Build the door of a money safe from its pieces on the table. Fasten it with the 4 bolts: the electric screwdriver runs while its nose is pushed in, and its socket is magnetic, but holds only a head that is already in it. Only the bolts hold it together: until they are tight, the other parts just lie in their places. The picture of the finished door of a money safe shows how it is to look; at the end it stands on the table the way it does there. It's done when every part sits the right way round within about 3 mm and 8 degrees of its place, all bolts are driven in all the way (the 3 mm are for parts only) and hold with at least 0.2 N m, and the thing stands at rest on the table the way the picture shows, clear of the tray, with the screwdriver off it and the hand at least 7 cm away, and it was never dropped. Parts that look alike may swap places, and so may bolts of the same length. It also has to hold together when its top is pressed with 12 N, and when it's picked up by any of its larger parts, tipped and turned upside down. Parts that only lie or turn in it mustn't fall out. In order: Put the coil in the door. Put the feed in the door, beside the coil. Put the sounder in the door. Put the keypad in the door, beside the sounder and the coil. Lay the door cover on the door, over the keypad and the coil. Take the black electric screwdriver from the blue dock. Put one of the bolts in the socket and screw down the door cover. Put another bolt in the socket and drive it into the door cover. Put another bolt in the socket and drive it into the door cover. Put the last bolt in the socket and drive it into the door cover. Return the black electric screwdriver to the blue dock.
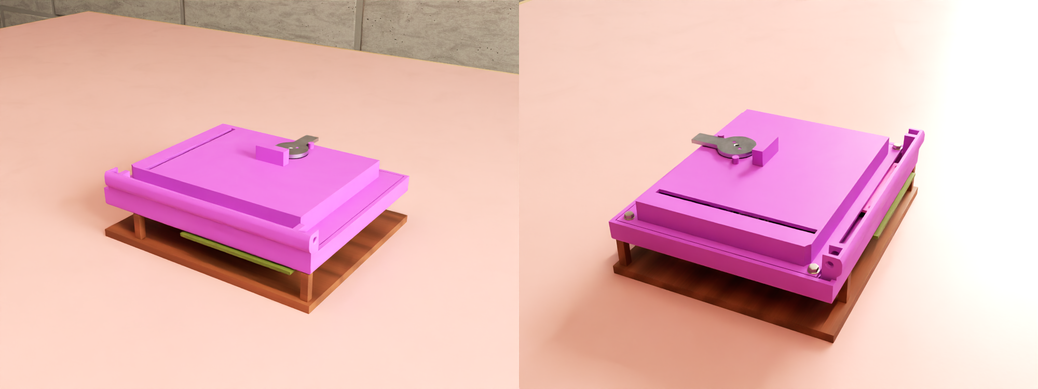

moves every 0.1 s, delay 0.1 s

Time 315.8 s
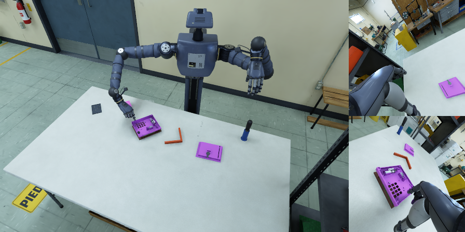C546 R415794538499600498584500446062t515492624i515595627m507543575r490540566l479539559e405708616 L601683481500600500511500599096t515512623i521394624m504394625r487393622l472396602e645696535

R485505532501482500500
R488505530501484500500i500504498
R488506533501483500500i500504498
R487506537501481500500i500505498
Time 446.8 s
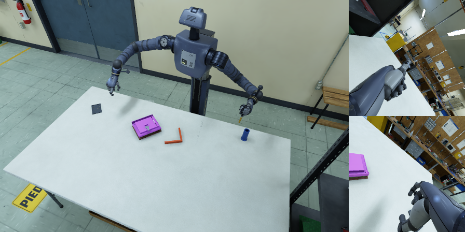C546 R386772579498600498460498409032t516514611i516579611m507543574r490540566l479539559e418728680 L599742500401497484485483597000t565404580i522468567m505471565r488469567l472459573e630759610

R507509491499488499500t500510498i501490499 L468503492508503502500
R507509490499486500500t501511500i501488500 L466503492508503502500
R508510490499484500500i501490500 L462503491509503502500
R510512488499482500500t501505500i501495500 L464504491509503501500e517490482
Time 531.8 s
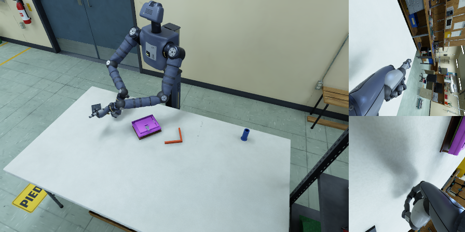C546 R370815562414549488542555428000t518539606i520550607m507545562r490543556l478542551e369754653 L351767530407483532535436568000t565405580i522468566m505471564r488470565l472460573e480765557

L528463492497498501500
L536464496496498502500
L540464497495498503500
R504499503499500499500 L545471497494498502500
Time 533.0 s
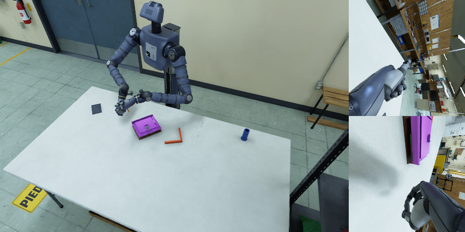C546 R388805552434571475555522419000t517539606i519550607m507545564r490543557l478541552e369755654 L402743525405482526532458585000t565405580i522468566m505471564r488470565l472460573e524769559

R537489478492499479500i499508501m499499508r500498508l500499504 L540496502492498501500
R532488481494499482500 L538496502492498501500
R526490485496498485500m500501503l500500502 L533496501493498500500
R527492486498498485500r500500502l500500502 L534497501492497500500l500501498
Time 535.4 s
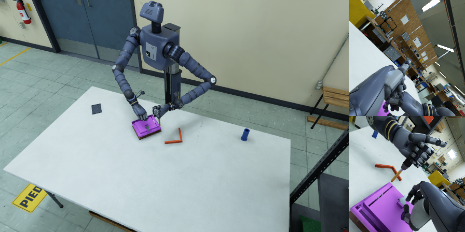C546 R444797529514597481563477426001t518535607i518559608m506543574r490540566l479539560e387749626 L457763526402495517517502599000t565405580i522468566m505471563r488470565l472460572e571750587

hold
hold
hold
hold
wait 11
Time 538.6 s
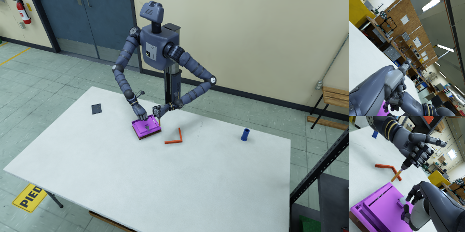C546 R444797529514597481563477426001t518535607i518559608m506543574r490540566l479539560e387749626 L457763526402495517517502599000t565405580i522468566m505471563r488470565l472460572e571750587

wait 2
L500501500
L499503499
L499504499
L499504500
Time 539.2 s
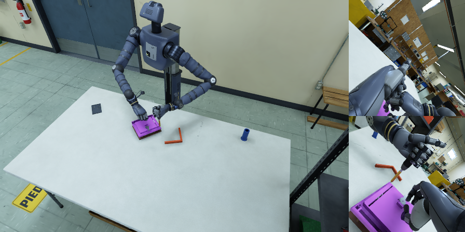C546 R444797529514597481563477426001t518535607i518559608m506543574r490540566l479539560e387749626 L457764525402494517517502599000t565405580i522468566m505471563r488470565l472460572e570750586

L500504502
hold
L500501503
hold
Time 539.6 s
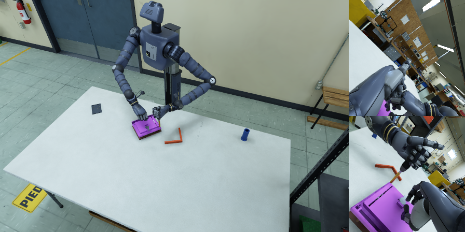C546 R444797529514597481563477426001t518535607i518559608m506543574r490540566l479539560e387749626 L457765526402494517517502599000t565405580i522468566m505471563r488470565l472460572e570751587

L499499502
L498499501
L498499499
L499500498
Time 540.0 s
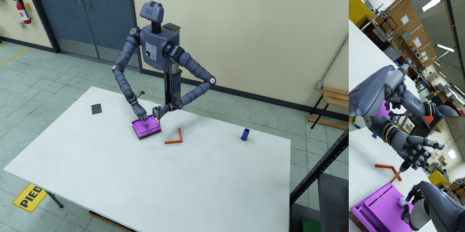C546 R444797529514597481563477426001t518535607i518559608m506543574r490540566l479539560e387749626 L456765526402495517517502599000t565405580i522468566m505471563r488470565l472460572e570751587

hold
L501500499
L502500500r500499495
L502500501
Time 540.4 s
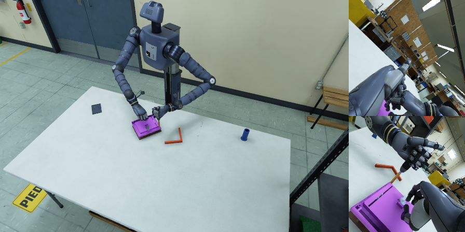C546 R444797529514597481563477426001t518535607i518559608m506543574r490540566l479539560e387749626 L456765526402495517517502599000t565405580i522468566m505471563r488470565l472460572e570751587

L500500502
L499500502
hold
L498500501500500500500
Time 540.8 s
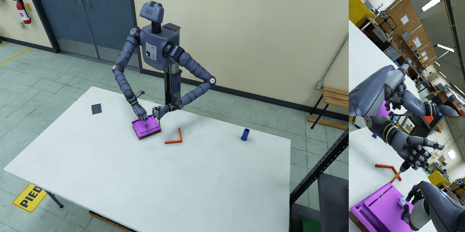C546 R444797529514597481563477426001t518535607i518559608m506543574r490540566l479539560e387749626 L457765526402495517517502599000t565405580i522468566m505471563r488470564l472460572e570751587

L498500500
L499500498
L500499498
L502499499
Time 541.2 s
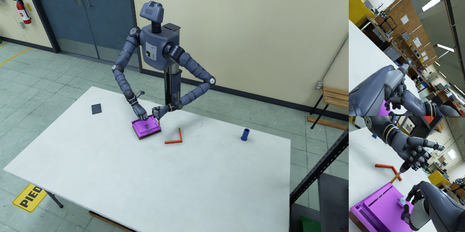C546 R444797529514597481563477426001t518535607i518559608m506543574r490540566l479539560e387749626 L456766526402495517517502599000t565405580i522468566m505471563r488470564l472460572e569751587

L502499500
L501499502
hold
L499500503
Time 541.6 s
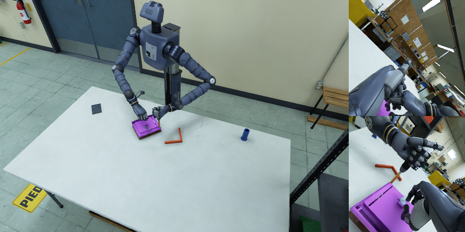C546 R444797529514597481563477426001t518535607i518559608m506543574r490540566l479539560e387749626 L457766526402494517517502599000t565405580i522468566m505471563r488470564l472460572e569751587

hold
L499501500
hold
hold
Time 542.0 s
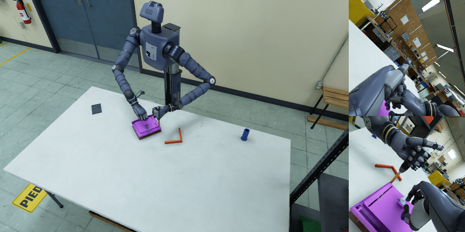C546 R444797529514597481563477426001t518535607i518559608m506543574r490540566l479539560e387749626 L456766526402494517517502599000t565405580i522468566m505471563r488470564l472460572e569752587

hold
hold
hold
L500500500
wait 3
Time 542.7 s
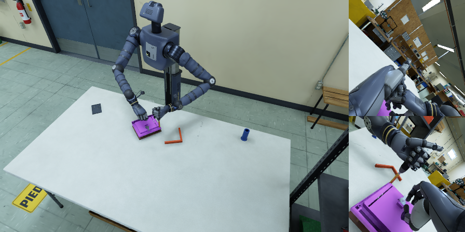C546 R444797529514597481563477426001t518535607i518559608m506543574r490540566l479539560e387749626 L456766526402494517517502599000t565405580i522468566m505471563r488470564l472460572e569752587

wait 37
R499496501e496495498
R496489502e488487498 L500501501
R488487506 L500502501
R478494510501500500500e480492508 L500503500
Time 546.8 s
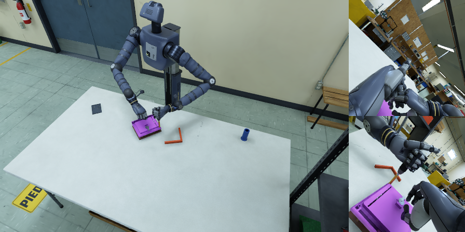C546 R443794530514597481563477426001t518535607i518559608m506543574r490540566l479539560e385746626 L456767526402494517517502599000t565405580i522468566m505471563r488470564l472460572e569752587

R471501513502500501500 L500504500m500496494
R468504515 L500506500
R468506516 L500506499
R467508517501500500500 L501506499
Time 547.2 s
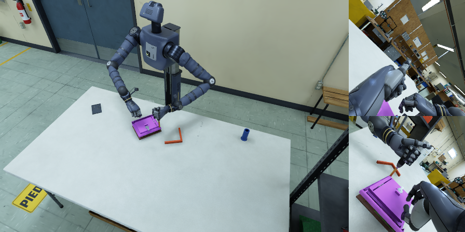C546 R431794536513598482563478425001t518535607i518559608m506543574r490540566l479539560e376744632 L456767526402495517517502599000t565405580i522468566m505471563r488470564l472460572e569752587

R467508516502500501500t500498500i500502500 L501506500
R468506514 L501507500
R469505514501501501500
R466507515502501501500 L502507499
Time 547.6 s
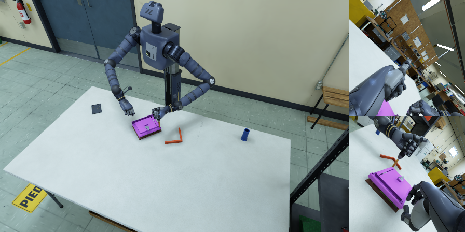C546 R417797543512598484563480425003t518534607i518561608m506543574r490540566l479539560e369745641 L456768526402495517517503599000t565405580i522468566m505471563r489470564l472460572e569752587

R465508516e486497519 L502507500
R469507515 L501507500
R470506515501500501500 Ll500501498
R466507516502500501500 L502507499
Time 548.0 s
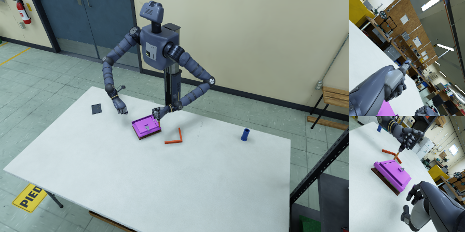C546 R402800551511598485563482424004t518533607i518561608m506543574r490540566l479539560e363745650 L456768526402496517517503598000t565405580i522468566m505471563r489470564l472460572e569752587

R465507516
R469506515501500501500 Ll500500497
R470505514502501501500 L502507499
R466506516 L502507499
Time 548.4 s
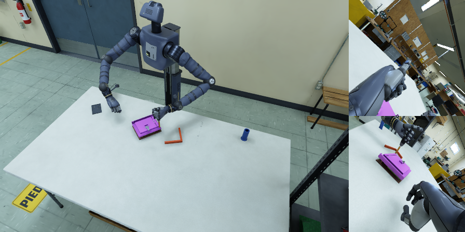C546 R388803558509599487563484424004t518533607i518561608m506543574r490540566l479539560e360745657 L456768526402496517517503598000t565405580i522468566m505471563r489470564l472461572e569752587

R464507517501500501500e493496515
R467506515501500501500
R469505513
R467507515502500501500
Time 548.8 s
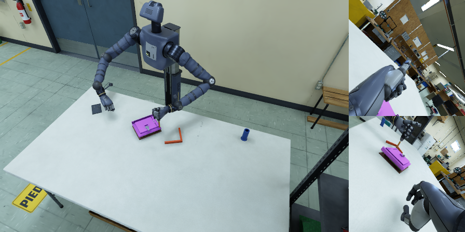C546 R372806567509599489562486423004t518533607i518561608m506543574r490540566l479539560e357744665 L456768526402496517517503598000t565405580i522468566m505471563r489470564l472461572e569752587

R465506516502501501500
R468505515
R469505514501500501500
R468506515502500501500
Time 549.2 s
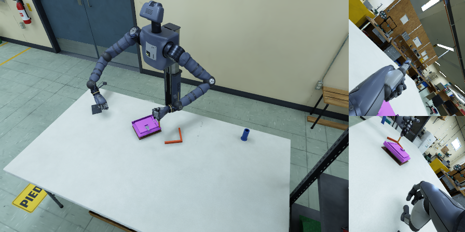C546 R359808573508599490562487423004t518533607i518561608m506543574r490540566l479539560e356743668 L456768526402495517517503598000t565405580i522468566m505471563r489470564l472461572e569752587

R466506516e496495502
R466506515501501501500
R467506515
R470508514502500501500
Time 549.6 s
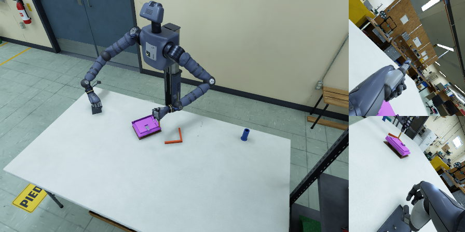C546 R344810580506599492562489422004t518533607i518561608m506543574r490540566l479539560e355742669 L456769526402495517517503598000t565405580i522468566m505471563r489470564l472461572e569752587

R475510512
R484511507 L501506499
R492510503
R497506501
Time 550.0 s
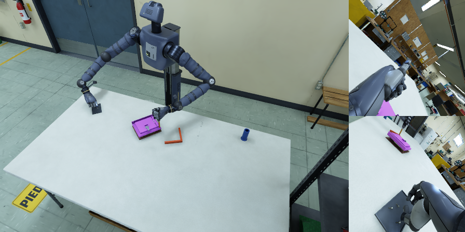C546 R335815585506600493562491422004t518533607i518561608m506543574r490540566l479539560e356742666 L456769526402495517517503598000t565405580i522468566m505471563r489470564l472461572e569752587

hold
hold
Ll500501497
hold
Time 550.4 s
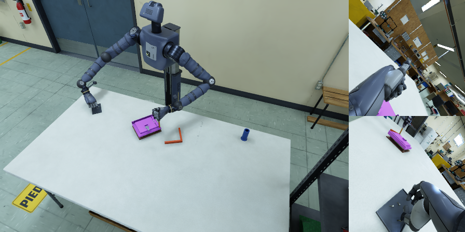C546 R334816585506600493562491422004t518533607i518561608m506543574r490540566l479539560e356743665 L456769526402495517517503599000t565405580i522468566m505471563r489470564l472461572e568753587

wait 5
Lr500499495
hold
hold
hold
hold
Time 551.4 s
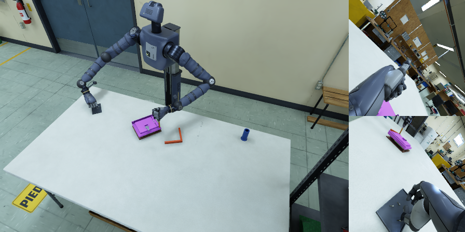C546 R334816585506600493562491422004t518533607i518561608m506543574r490540566l479539560e356743665 L456769526402495517517503598000t565405580i522468566m505471563r489471564l472461572e569752587

hold
hold
hold
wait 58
L501503499
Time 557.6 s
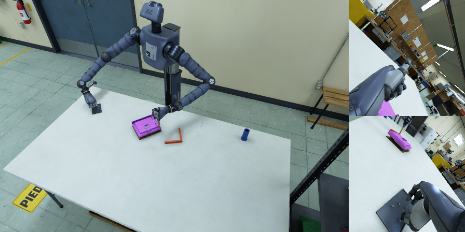C546 R334816585506600493562491422004t518533607i518561608m506543574r490540566l479539560e356743665 L456769526402495517517503598000t565405580i522468566m505471563r489471564l472461572e569752587

L501500499
L502500499
L500501498502500499500
L494503493505500496500
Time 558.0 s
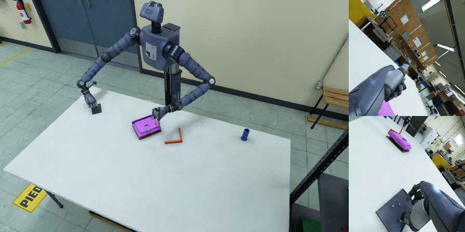C546 R334816585506600493562491422004t518533607i518561608m506543574r490540566l479539560e356743665 L456768526402495517517502599000t565405580i522468566m505471563r489471564l472461572e569752587

L489505487509499492500
L487506485510499490500
L486507486510500490500
L486508486511500490500
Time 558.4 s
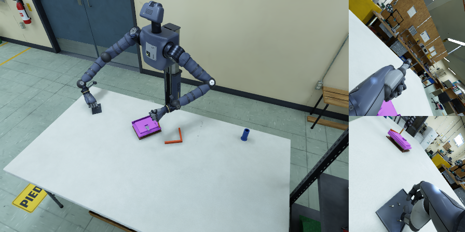C546 R334816585506600493562491422004t518533607i518561608m506543574r490540566l479539560e356743665 L451770521401505517516489598000t565405580i522468566m505471563r489471564l472461572e568750580

L487509486511500490500
L487509486510500491500
L489508488509499492500
L493502492506499494500
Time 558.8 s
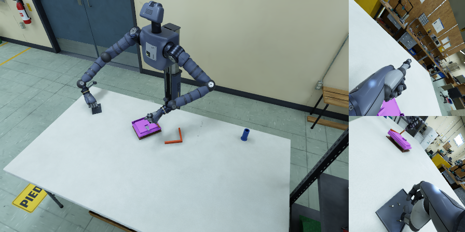C546 R334816585506600493562491422004t518533607i518561608m506543574r490540566l479539560e356743665 L445774515403516519514472595000t565405580i522468566m505471563r489471564l472461572e565746567

L496495497
L500487501498500502500r500499495
L504481504495500504500
L508475508493500506500
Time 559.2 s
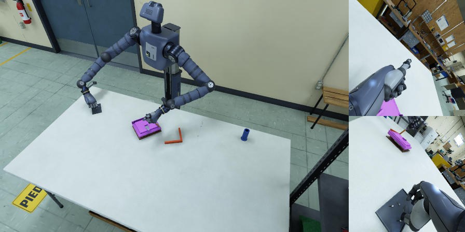C546 R334816585506600493562491422004t518533607i518561608m506543574r490540566l479539560e356743665 L444771514403517518513470595000t565405580i522468566m505471563r489471564l472461572e564744563

L511471511491500509500
L514471513490500510500
L513476513491500508500
L507487508495500504500
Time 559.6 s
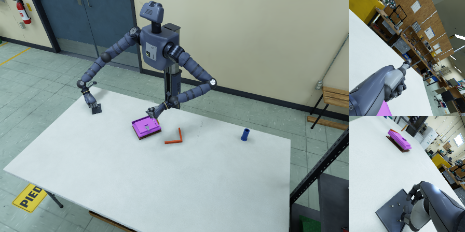C546 R334816585506600493562491422004t518533607i518561608m506543574r490540566l479539560e356743665 L449759518402507517515485598000t565405580i522468566m505471563r489471563l472462572e568745572

L502496502
hold
hold
hold
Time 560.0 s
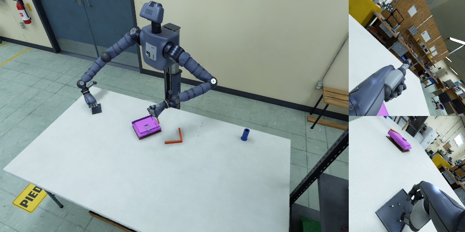C546 R334816585506600493562491422004t518533607i518561608m506543574r490540566l479539560e356743665 L450757519401505516516488598000t565405580i522468566m505471563r489471563l472462572e570746576

hold
hold
hold
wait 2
L500499501
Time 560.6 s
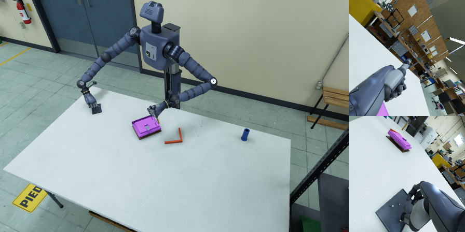C546 R334816585506600493562491422004t518533607i518561608m506543574r490540566l479539560e356743665 L450757519401505516516488598000t565405580i522468566m505471563r489471563l472462572e570746576

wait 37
R503504502
R507510504
R507513505500500501500
R506512504
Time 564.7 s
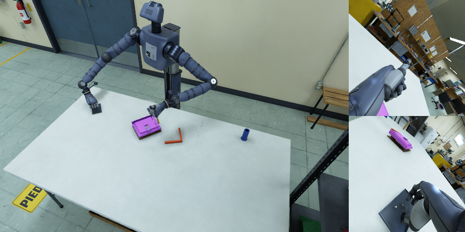C546 R336819586506600494562491422004t518533607i518561608m506543574r490540566l479539560e356744666 L450757519401505516516488598000t565405580i522468566m505471563r489471563l472462572e570746576

R504510503
R502508501
R500505500
hold
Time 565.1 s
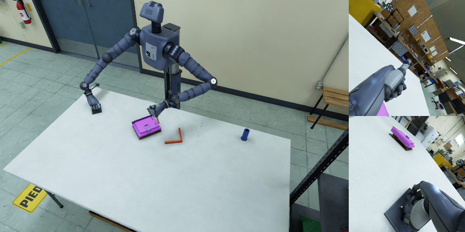C546 R337822587505600493562492422003t518534606i518561608m506543574r490540566l479539560e358746667 L450757519401505516516488598000t565405580i522468566m505471563r489471563l472462572e570746576

hold
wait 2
Rt500504501i500495500
hold
R499502499i500495500
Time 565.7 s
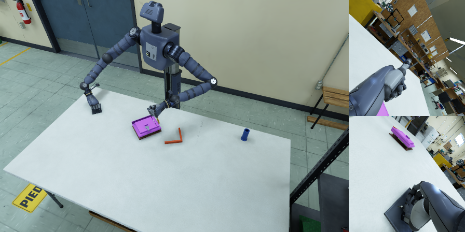C546 R337822587505600493562492422000t518536606i518559608m506543574r490540566l479539560e358746667 L450757520401505516516488598000t565405580i522468566m505471563r489471563l472462572e570746576

Ri501495500
Ri501495500
Rt500501501
Rt500503500
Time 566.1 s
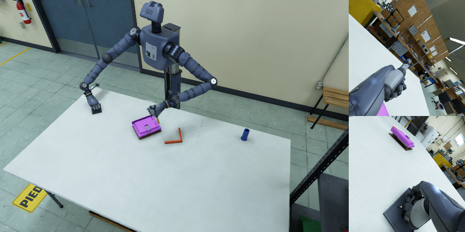C546 R337822587505600493562492422000t518538606i519552608m506543574r490540566l479539560e358746666 L451757519401505516516488598000t565405580i522468566m505471563r489471563l472462572e570746576

R500500500
R500499500t500500499i500498499l500500499
R499497500t500502498i500496497m500500497r500500497l500500498
R499494501l500500497
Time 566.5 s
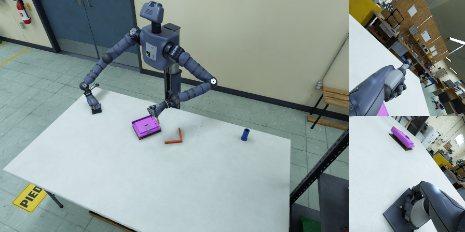C546 R337822587505600493562492422000t518539606i519552608m506543574r490540566l479539559e358746666 L450757519401505516516488598000t565405580i522468566m505471563r489471563l472462572e570746576

R500492500t500504498i501495497m500500497r500500497
R501493500m500500497r500500497l501500497
R500496500m500500497r500500497
Rm500500497r500500497l501501498
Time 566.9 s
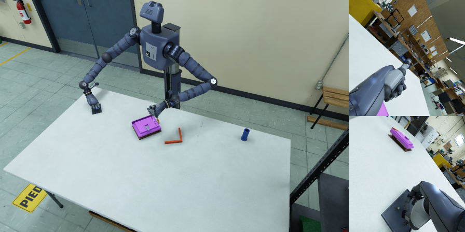C546 R337819587505600493562492422000t518539606i519551608m507543570r490540562l479539556e357745667 L450757519401505516516488598000t565405580i522468566m505471563r489471563l472462572e570746576

Rm500500497r500500497l500500498
Rm500500497l500500498
Rm500500497r500501498l500500498
Rm500500497r500501498
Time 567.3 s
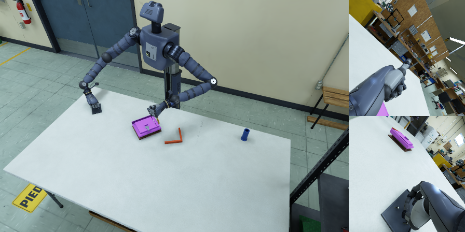C546 R337819587505600493562492422000t518539606i519551608m507543566r490540558l479539553e357745667 L450757519401505516516488598000t565405580i522468566m505471563r489471563l472462572e570746576

Rm500501498l500501499
Rm500501498r499501499
Rm500501499l500501499
Rr500501499l500501499
Rr500502499
Rl500501500
Rl500501500
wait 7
R501495498501501501500 L493499501501501500500
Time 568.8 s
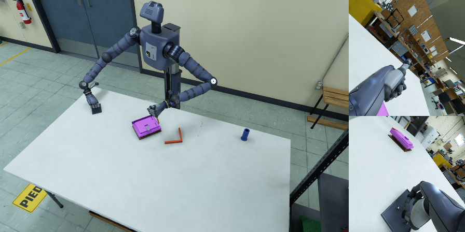C546 R337819587505600493562492422000t518539606i519551608m507545563r490543556l478542551e357745667 L450757519401505516516488598000t565405580i522468566m505471563r489471563l472462572e570746576

R503488494502504502500e493491507 L483499502503501500500
R505486490503509504500 L470498503506502501500
R506488486504513506500 L459498505508502501500
R507489484504515507500 L456498506508502501500
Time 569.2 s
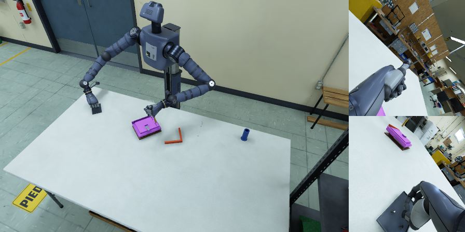C546 R338815584501600496557496418000t518539606i519551608m507545563r490543556l478542551e355742670 L443757520402502519518483597000t565405580i522468566m505471563r489471563l472462572e565750572

R509489484503516508500 L459499506508503501500
R511489486502516509500 L463501505508503500500
R513489487501515509500 L466501505507502500500e470514488
R514490489499515510500 L466501504507502500500
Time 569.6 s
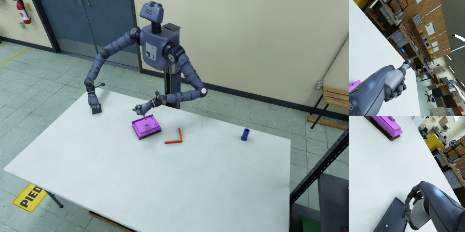C546 R342810577487599503533507406000t518539606i519551608m507545563r490543556l478542551e351736671 L423757523403497523523470593000t565405580i522468566m505471563r489471563l472462572e547762566

R514490490498514511500 L464503503507502500500
R515491492497513511500 L464503504507502500500
R515490493496513512500 L466503505507502499500
R516490495496512514500 L465504505507502499500
